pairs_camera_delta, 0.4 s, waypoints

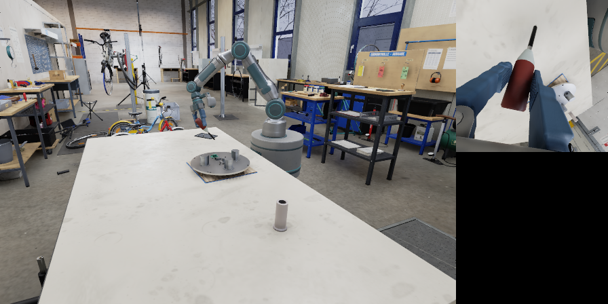R -155 -178 1671, 27 96 1, 79 -22 -57, 37. Base. Camera 530, 1 -94 -33

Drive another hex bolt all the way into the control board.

position x=+57 y=+9 z=-154 rotation rx=-13.8 ry=-20.2 rz=+9.0 grip=-9 | base forward=+0 left=+0 turn_left=+0.0
